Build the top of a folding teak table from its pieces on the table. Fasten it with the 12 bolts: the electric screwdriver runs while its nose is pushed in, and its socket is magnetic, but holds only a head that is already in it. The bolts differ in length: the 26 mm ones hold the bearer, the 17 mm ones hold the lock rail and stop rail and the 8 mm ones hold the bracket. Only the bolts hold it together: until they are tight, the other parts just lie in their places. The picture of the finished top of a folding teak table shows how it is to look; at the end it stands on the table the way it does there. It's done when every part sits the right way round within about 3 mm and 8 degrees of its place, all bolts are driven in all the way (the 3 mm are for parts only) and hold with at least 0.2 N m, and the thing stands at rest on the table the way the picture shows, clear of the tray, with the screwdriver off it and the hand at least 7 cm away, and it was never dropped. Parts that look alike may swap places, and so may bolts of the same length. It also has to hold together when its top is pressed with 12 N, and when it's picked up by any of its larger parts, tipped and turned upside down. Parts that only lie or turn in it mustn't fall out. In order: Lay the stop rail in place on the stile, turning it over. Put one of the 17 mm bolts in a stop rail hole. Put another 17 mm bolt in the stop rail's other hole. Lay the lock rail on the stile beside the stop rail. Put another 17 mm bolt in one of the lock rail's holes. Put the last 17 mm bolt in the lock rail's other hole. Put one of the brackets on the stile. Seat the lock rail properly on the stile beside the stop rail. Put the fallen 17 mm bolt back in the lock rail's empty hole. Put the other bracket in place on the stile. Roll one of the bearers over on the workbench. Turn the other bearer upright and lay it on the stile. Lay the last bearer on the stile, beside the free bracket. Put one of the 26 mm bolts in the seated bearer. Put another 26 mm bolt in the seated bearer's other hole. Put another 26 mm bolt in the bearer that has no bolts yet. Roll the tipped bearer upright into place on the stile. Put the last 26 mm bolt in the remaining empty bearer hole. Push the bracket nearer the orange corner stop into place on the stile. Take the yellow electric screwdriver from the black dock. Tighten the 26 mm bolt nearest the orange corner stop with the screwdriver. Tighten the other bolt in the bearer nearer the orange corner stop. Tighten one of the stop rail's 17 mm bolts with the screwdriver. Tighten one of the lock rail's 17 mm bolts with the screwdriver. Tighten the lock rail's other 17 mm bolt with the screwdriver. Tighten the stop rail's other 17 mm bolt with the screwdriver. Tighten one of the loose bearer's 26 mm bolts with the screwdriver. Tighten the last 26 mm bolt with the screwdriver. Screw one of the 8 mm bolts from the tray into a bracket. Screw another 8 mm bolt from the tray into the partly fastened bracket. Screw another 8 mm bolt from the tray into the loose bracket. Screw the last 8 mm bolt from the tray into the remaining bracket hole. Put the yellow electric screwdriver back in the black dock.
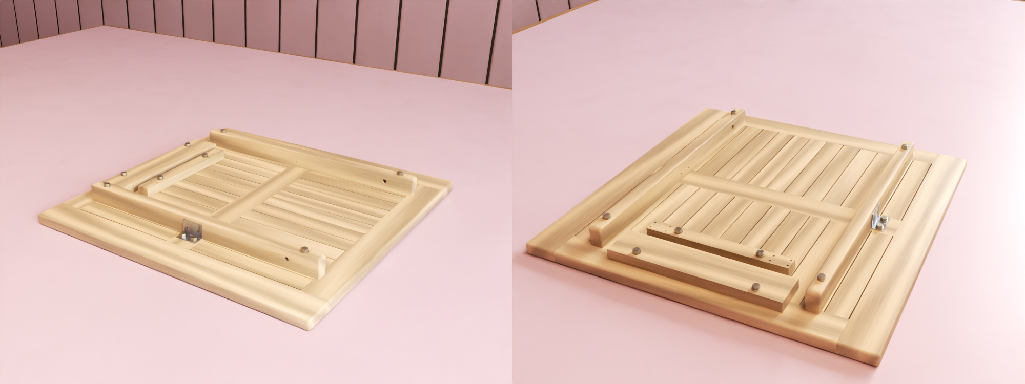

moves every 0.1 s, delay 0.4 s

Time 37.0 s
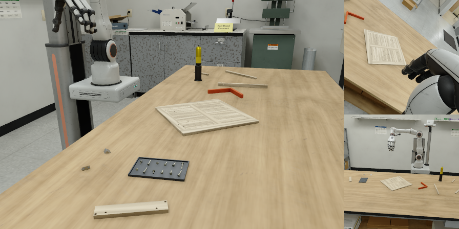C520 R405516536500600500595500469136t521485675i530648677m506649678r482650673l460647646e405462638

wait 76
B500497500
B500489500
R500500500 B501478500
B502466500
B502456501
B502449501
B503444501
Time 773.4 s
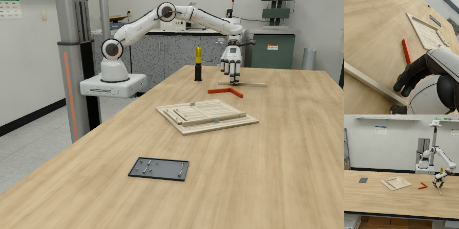C520 R585596644499600495473495404028t521542677i534591678m509591678r486557594l470555584e490504669

R499499499
hold
hold
hold
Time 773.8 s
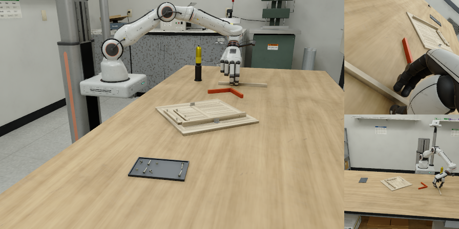C520 R584597644499600495473495404028t521542677i534591678m509591678r486557594l470555584e490504669

hold
hold
Rt501499500
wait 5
R498498500m500499500
Rt500504500i500496500m500495500
R499498499
Rt500505500i500496500m500495500
Rt500504500i500496500m500495500
Rt500504500i500496500m500495500
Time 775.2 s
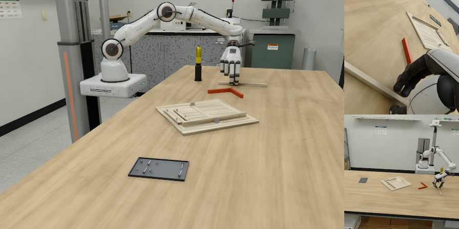C520 R584597644499600495473495404028t522541676i534591678m509591678r486557594l470555584e490504669

Rt500504500i500496500m500495500
Rt500504500i500496500m500494500
Rt499504500i500496500m500494500
Rt499499500i500496500m500500499
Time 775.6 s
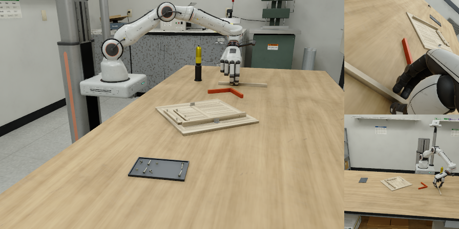C520 R584596644499600495473495404017t522547677i534586678m509584678r486557594l470555584e490504669

Ri500495500
Rt500503499i499500500m500497499
Rt501508498i499499499m500494499r500500499l500500499
Rt501512497i499498498m500493498r500500496l500500496
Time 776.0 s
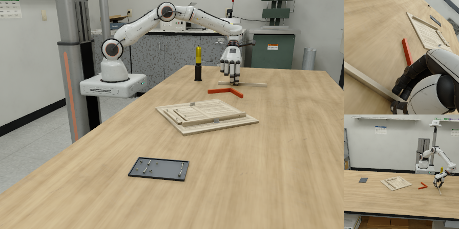C520 R584596644499600495473495404009t522550677i534581678m509580679r486557594l470555584e490504669

Rl501500496
Rr500500496l501501496
Rr500500496l501501496
Rr500501496
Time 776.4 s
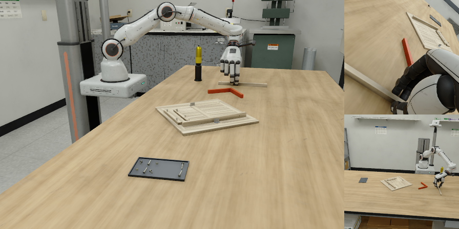C520 R584596644499600495473495404009t521550677i533580678m509579679r486557593l470556584e490504669

Rr500501496l500500497
Rr500501496l500500497
Rr500501496l500501497
Rm499494497r500501496l500501497
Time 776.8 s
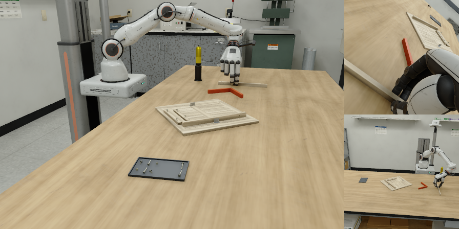C520 R584597644499600495473495404008t522551677i533580677m510579678r486557588l471556578e490504669

Rr500501497
Rr500502497l499501498
hold
R499497500m499494498l499502499
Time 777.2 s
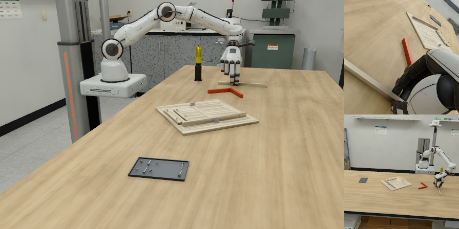C520 R584597644499600495473495404008t522551677i533580677m510579678r486559583l470557575e490504669

R499494500r499501499
R499489499
R498483499
R498480499
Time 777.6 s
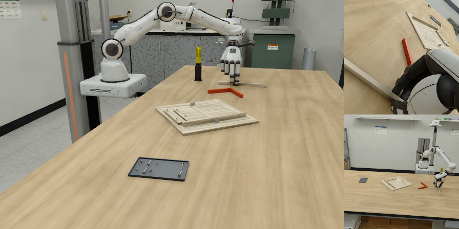C520 R584596644499600495473495404008t522550677i533580677m509578678r486560580l469558572e490504669

R499479500
R499485500
R499493500
hold
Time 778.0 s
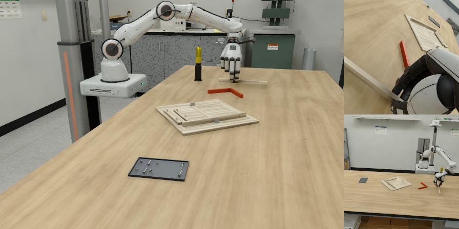C520 R584591644499600495473495404008t522550677i533580677m508578678r485561579l469560572e489502669

R499499499
hold
hold
hold
hold
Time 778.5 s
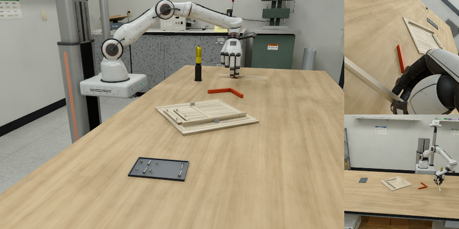C520 R584586644499600495473495404008t522550677i533580677m508578678r485561579l469560572e488501669

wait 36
R499495499
R499483499
R499474500
R499480500
hold
hold
hold
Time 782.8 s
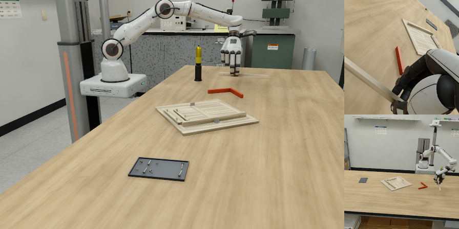C520 R584582644499600495473495404008t522550677i533580677m508578678r485561579l469560572e488500669

hold
hold
B500494500
B500481500
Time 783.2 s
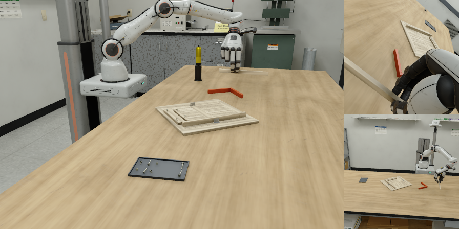C520 R584579644499600495473495404008t522550677i533580677m508578678r485561579l469560572e487499669

B500466500
B500454501
B500448501
B500449500
B500456500
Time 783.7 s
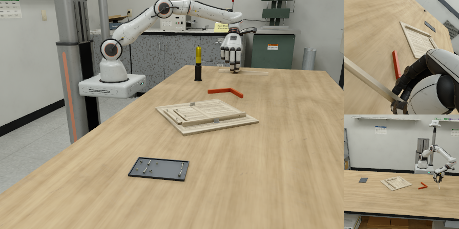C520 R583579639499600495473494404008t522550677i533580677m508578678r485561579l469560572e486499666

B500467500
B500482500
hold
hold
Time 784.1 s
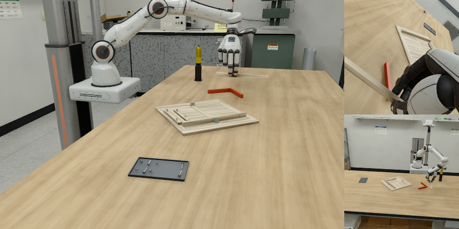C520 R576579618499600495473495404008t522550677i533580677m508578678r485561579l469560572e480499645

hold
hold
hold
hold
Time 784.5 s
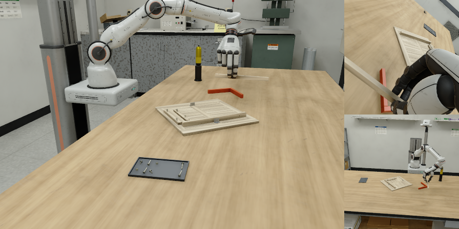C520 R574579612499600495473495404008t522550677i533580677m508578678r485561579l469560572e477499636

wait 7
R498498499500501500500
R497498497500503499500
R495497494501506499500
R493495490502509498500
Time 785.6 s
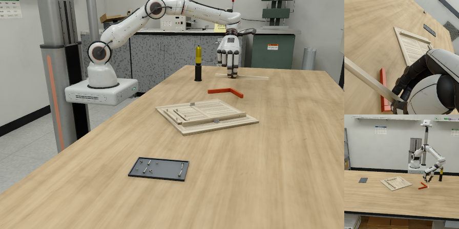C520 R574579612499600495473495404008t522550677i533580677m508578678r485561579l469560572e477499637

R491493488502512497500
R489492486502515497500
R487492484503517498500
R487492483503518498500
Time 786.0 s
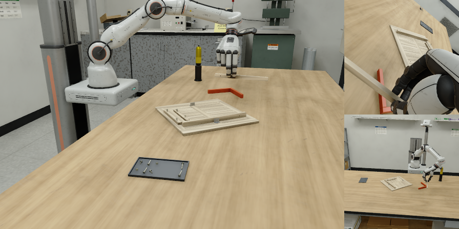C520 R573578610500600496467496406008t522550677i533580677m508578678r485561579l469560572e477499636

R487493483502518497500
R487494484502517498500
R488494484502517498500
R488495483502518498500
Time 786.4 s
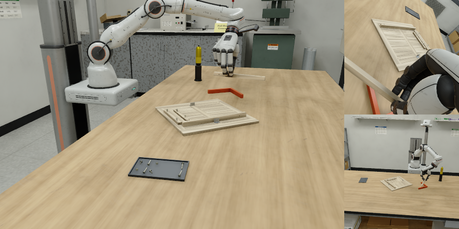C520 R569576605504600498449501414008t522550677i533580677m508578678r485561579l469560572e477498632

R487496483502517499500
R487497484502517499500
R487498485501518499500
R487498484501518499500
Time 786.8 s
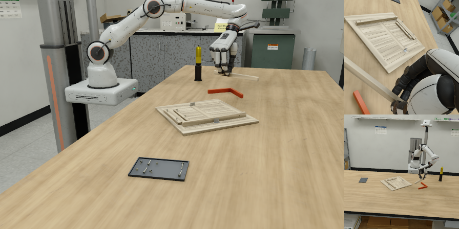C520 R564573597509600500425507434008t522550677i533580677m508578678r485561579l469560572e477498627

R488498484502517499500i499496499
R488498483502517499500
R487500484501517500500
R487500484501518500500i500496499m500495498
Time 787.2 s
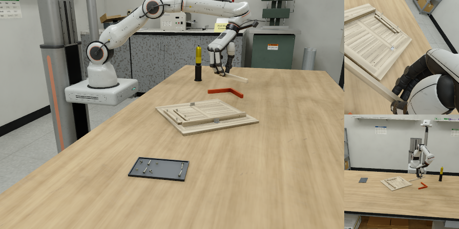C520 R559572591511599499410510457008t522550677i533580677m508578678r485561579l469560572e477498622

R488500485501517500500
R488500484502517500500
R488501485502518500500
R488501484501518501500
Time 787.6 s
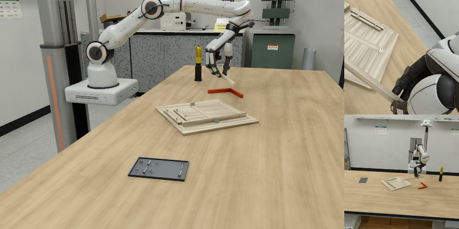C520 R554572583512599498402512482008t522550677i533580678m508578678r485561579l469560572e476499616

R488502485501517501500
R488503484502517501500
R487503484502517501500
R488504483501517502500
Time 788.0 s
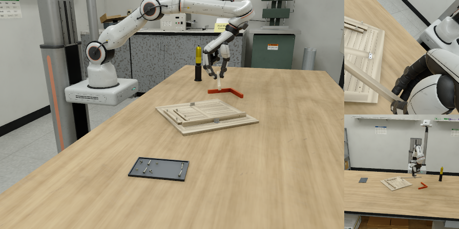C520 R550572577512599497401512506008t522550677i534580678m509578678r485561579l469560572e476500609

R488504484502518502500
R488504485502518502500
R488504484502517502500
R488506484502517502500
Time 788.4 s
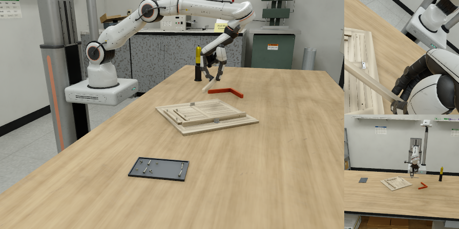C520 R544574570509600496407510536008t522550677i534580678m509578678r485561579l469560572e475502603

R488508483502517502500
R488508483502517503500
R488509483503517503500
R488509484503517502500
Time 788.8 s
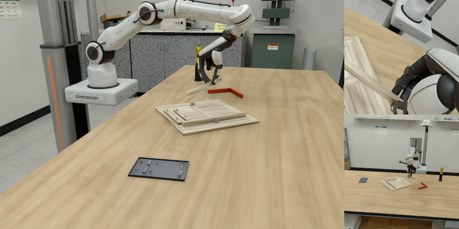C520 R539576563504600497420505560008t522550677i534580678m509578678r485561579l469560572e474505596

R489509485502515502500
R491510487502513502500
R493511489502511502500
R494511492501508501500
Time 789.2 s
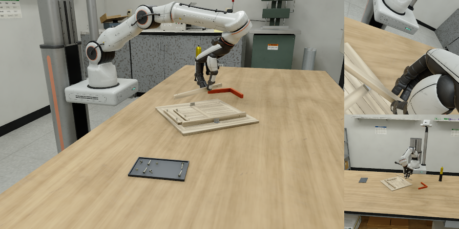C520 R534580555499600501439499579008t522550677i534580678m509578678r485561579l469560572e472508588

R496510496500504500500
R498506499
R499503500
R500501500500500500500
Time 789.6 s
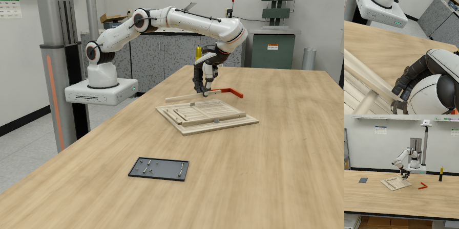C520 R530585550496600504455494589008t522550677i534580678m509578678r485561579l469560572e470512582

hold
hold
hold
R499499501
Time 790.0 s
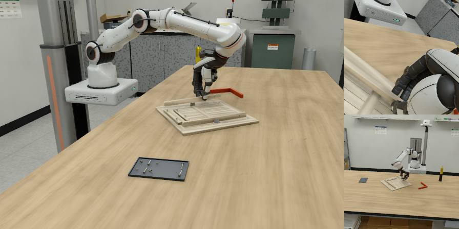C520 R530588549496600504457494590008t522550677i534580678m509578678r485561579l469560572e469512581

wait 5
Rt501510498
hold
Rt501510497
hold
Ri499495498
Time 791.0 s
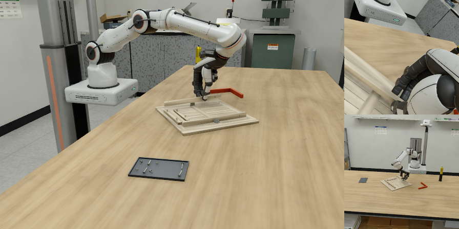C520 R530588549496600504457494590008t522550677i534580678m509578678r485561579l469560572e469512580

hold
hold
Rt500510497i499497499
R499502501499501501500
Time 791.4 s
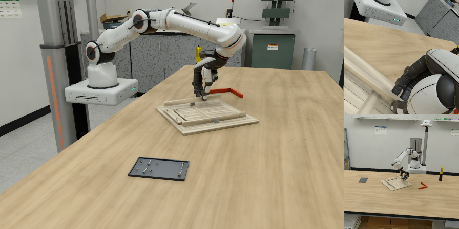C520 R530588549496600504457494590008t522551677i534580678m509578679r485561579l469560572e469512580

R500505501
R500507501
R499506501500500501500
R498504502
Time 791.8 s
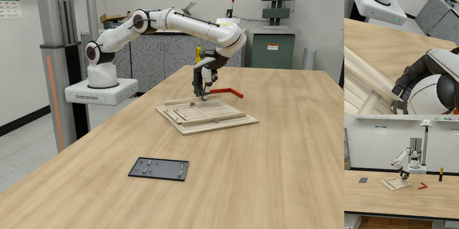C520 R530588549496600504457494590007t522550677i534580678m509578678r485561579l469560572e469512580

R498502503
hold
hold
hold
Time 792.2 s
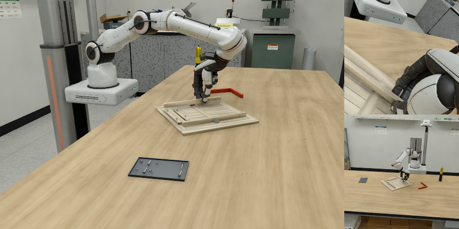C520 R530591550494600504458494590008t522551677i533580678m509578678r485561579l469560572e470514580

hold
hold
hold
Rm500496498
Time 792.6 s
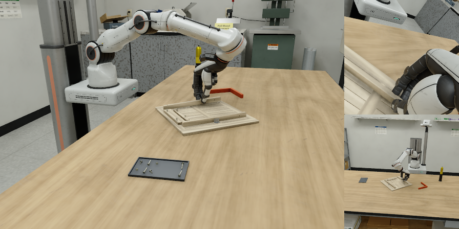C520 R530592550494600504458494590002t522554676i533579677m509576678r485561579l469560572e470513581

R499502501t500501500m500499499r500500501l501499501
Rr500499502l501499502
R499502501t500502500m500499500l501499501
Rm500499500r501500500
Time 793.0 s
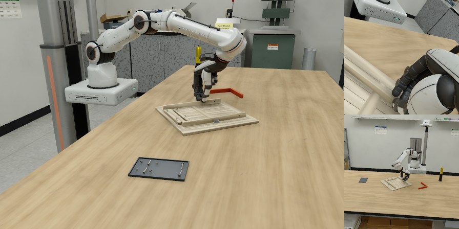C520 R530591550494600504458494590000t522557675i533577677m509575677r485561579l468560572e470513581

Ri500499500r500501499l500501499
Rt500502499m500498499
hold
Ri500499500r500500499
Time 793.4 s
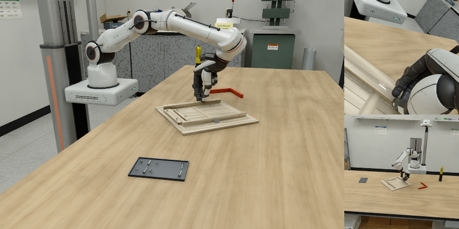C520 R530592550494600503458494590000t522558675i533577677m509574676r485560581l469559573e470513581

hold
hold
Rt500502500
hold
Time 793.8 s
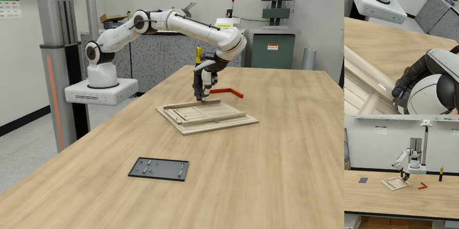C520 R530592550494600504458494590000t522559674i533576677m509574677r485561580l469560573e470513581

hold
hold
Ri500499500
Rt500502499
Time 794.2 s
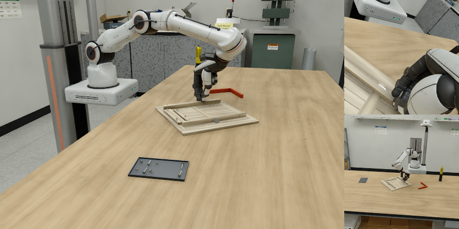C520 R530592550494600504458494590000t522559674i533576677m509573676r486561579l469560572e470513581

hold
hold
hold
hold
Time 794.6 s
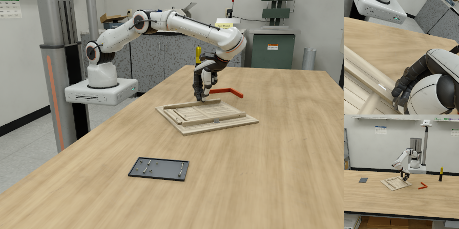C520 R530591550494600504458494591000t522559675i533576677m509574676r486561579l469560572e470513581

hold
hold
Rt500502500
hold
